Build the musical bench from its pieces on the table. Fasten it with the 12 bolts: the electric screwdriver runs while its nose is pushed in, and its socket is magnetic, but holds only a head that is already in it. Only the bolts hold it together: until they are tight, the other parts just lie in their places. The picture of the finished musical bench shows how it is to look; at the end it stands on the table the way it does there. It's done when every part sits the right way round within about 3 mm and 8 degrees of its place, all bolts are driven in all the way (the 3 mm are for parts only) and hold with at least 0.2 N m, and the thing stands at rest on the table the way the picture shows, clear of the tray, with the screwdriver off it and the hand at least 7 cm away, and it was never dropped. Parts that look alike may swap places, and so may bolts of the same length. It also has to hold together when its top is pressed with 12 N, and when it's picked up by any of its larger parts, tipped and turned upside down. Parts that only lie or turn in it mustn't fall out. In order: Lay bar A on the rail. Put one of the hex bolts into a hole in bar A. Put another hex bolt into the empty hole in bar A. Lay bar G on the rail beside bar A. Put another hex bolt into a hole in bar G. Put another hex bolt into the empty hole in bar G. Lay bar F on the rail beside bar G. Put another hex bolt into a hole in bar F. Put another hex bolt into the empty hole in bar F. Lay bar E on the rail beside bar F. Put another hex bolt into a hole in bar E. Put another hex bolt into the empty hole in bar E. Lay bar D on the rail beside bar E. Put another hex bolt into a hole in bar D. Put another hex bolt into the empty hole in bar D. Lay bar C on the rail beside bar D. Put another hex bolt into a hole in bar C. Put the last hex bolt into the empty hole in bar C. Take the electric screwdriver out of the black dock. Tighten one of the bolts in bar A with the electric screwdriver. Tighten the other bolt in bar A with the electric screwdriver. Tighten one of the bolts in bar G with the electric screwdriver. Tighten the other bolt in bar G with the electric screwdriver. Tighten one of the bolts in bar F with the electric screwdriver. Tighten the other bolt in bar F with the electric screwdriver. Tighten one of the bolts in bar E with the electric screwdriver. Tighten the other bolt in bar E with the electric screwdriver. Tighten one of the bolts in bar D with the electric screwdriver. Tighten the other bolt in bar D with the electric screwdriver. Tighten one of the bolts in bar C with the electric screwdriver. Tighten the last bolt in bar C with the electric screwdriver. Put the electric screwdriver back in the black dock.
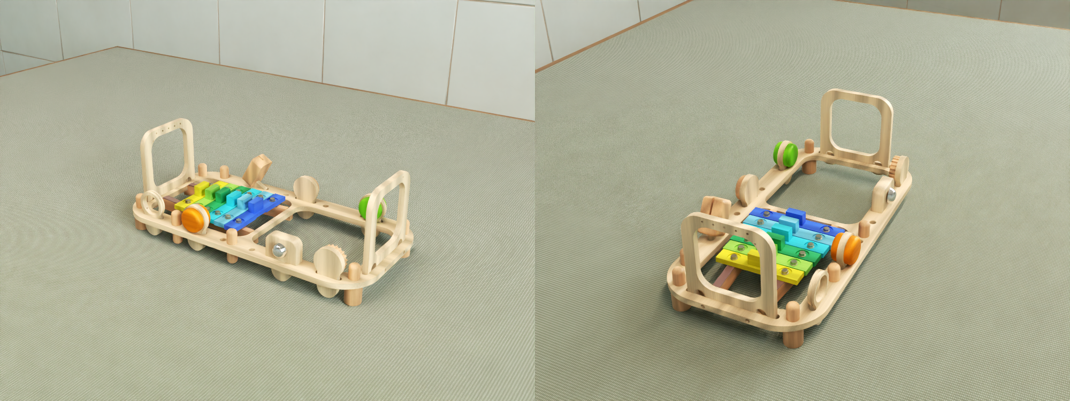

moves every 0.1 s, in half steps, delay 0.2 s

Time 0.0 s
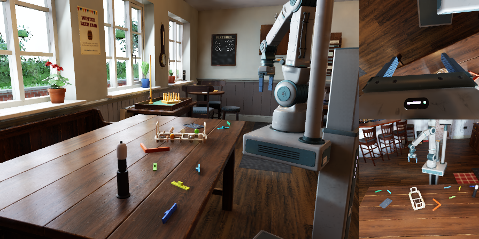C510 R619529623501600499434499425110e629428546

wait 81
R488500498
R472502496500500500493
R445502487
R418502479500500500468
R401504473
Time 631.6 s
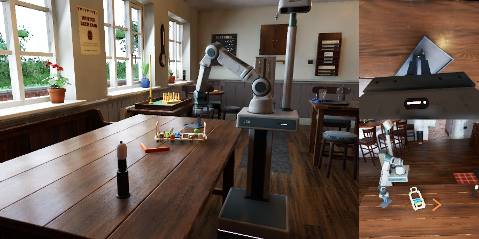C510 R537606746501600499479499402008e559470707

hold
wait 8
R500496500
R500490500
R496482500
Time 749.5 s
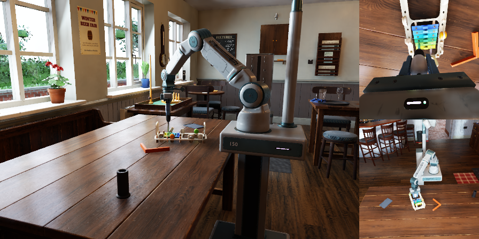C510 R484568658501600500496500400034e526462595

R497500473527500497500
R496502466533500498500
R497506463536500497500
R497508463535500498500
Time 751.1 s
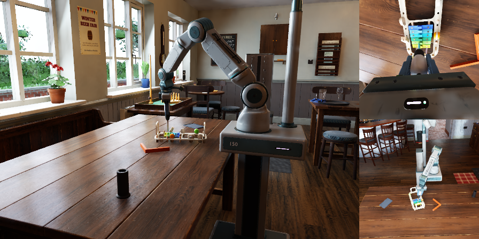C510 R483563647502599517496517402034e527454580

R496504494482500502500
R497506497491500501500
R499504497
hold
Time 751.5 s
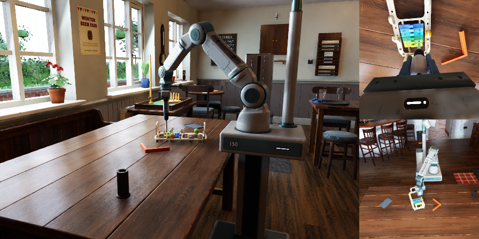C510 R481563645501600501496501400034e527456586

hold
hold
hold
hold
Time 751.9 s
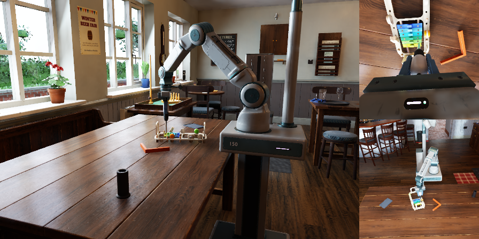C510 R481564645501600499496499400034e527457586

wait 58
R506502502
R511506504
R512506507
R509502505
R506502502
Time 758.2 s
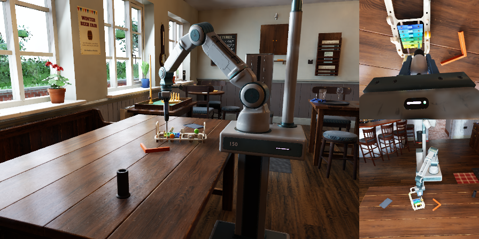C510 R482565645501600499496500400034e527457587

R504502501
R502504501
R500504500
R499502497
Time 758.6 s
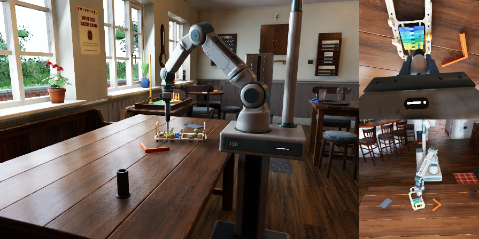C510 R484566646501600500496500400034e528457587

R499502497
R499504497
R499506497498500499500
R499508497
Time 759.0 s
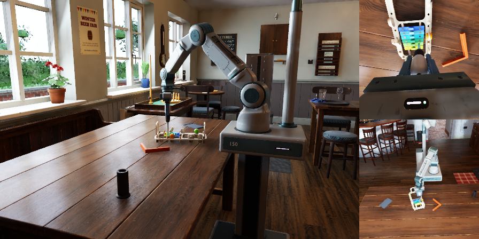C510 R483566646501600500496500400034e527457587

hold
R499508497
hold
hold
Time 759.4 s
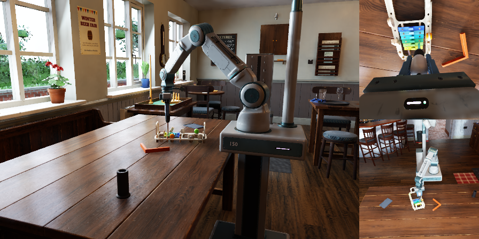C510 R483567646501600499496499400034e527458588

hold
R501506498
hold
R500506500
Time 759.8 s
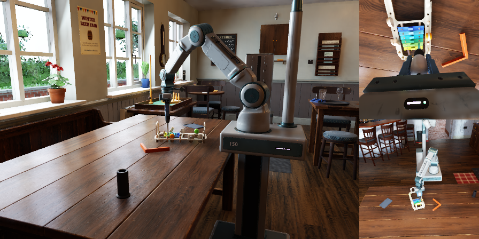C510 R483567646501600499496499400034e527458588

hold
hold
R501506498
hold
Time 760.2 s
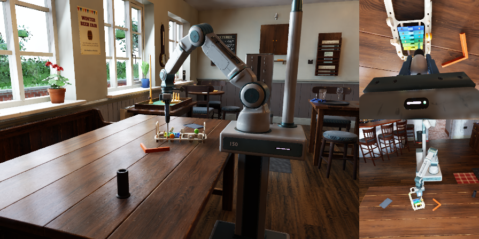C510 R483568646501600499496499400034e527458588

hold
hold
R500506500
R500508500
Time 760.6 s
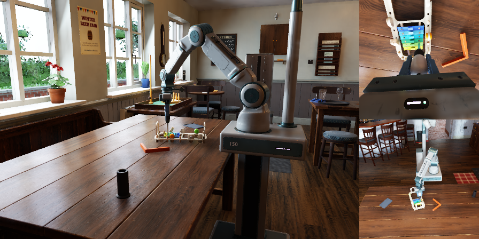C510 R483568646501600499496499400034e527458588

R501510498
hold
hold
hold
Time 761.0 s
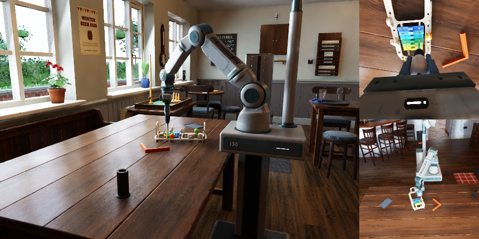C510 R483568646501600499496499400034e527458588

R500508500
hold
hold
hold
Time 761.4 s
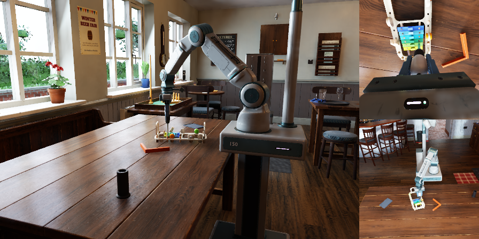C510 R483568646501600499496499400034e527458588

R501508498
R501508498
hold
hold
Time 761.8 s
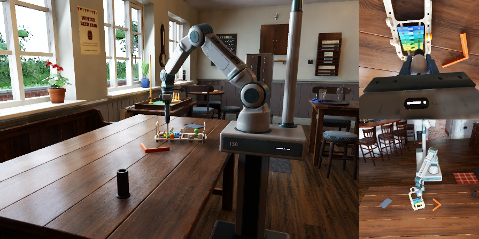C510 R483569646501600499496499400034e527458588

hold
hold
hold
hold
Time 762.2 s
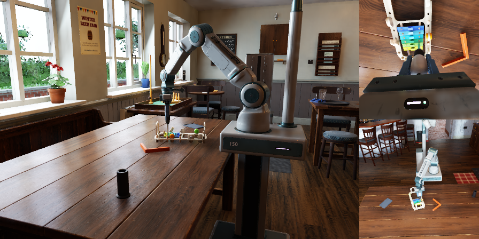C510 R483569646501600499496499400034e526458588

hold
hold
hold
R503508499
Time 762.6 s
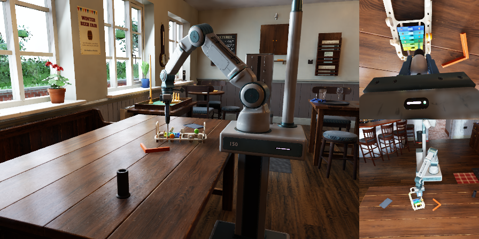C510 R483569646501600499496499400034e526458588

hold
R500508500
hold
hold
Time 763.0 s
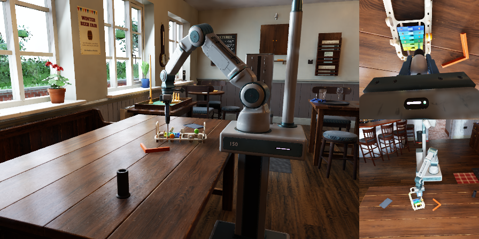C510 R483569646500600499497499400034e527458588

hold
R501508498
hold
hold
hold
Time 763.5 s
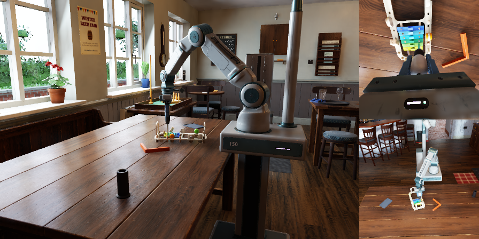C510 R483569646501600499496499400034e526458588

hold
hold
hold
R500506500
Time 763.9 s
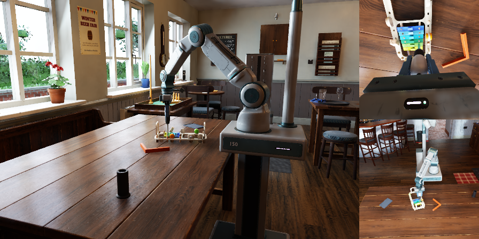C510 R483569646501600499496499400034e526458588

R500502500
R500498500
R500498500498500499500
R500498504494500500500
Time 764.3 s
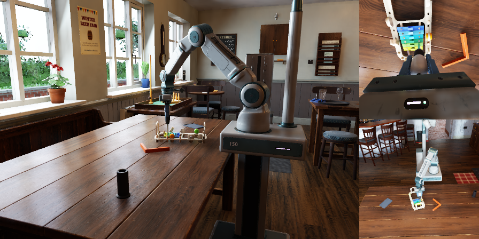C510 R483569646501600499496499400034e527458588

R502500516485500501500
R503500525476500501500
R504502534470500501500
R504504540467500502500
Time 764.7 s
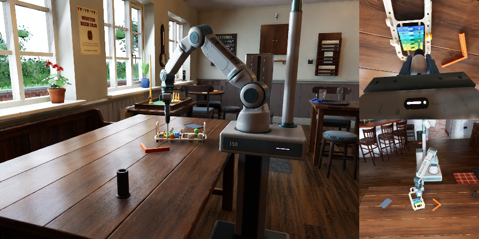C510 R483568648501600491496491400034e527462595

R503508542467500502500
R503510537469502503500
R503510527480502503500
R502502516489500502500
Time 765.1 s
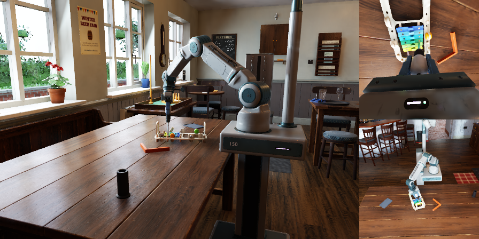C510 R484569655499593465496465407034e528475612

R502494507494500500500
R499488502500500500500
R501478498509500499500
R502472494518500498500
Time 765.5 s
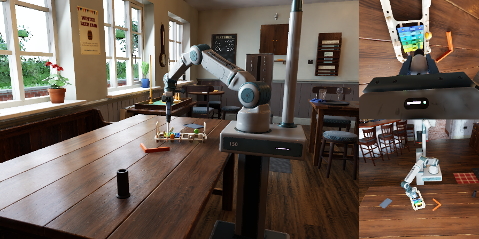C510 R484569658498590457496457410034e529479615

R501470492529500498500
R502474494535500498500
R506478500536500497500
R507488509533500498500
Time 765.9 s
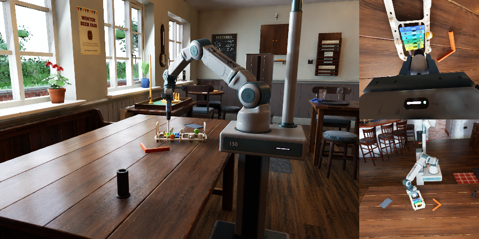C510 R484565658499595469496469405034e529471608

R505498510527500497500
R506504507520500497500
R503504503513500499500
R501504503508500501500
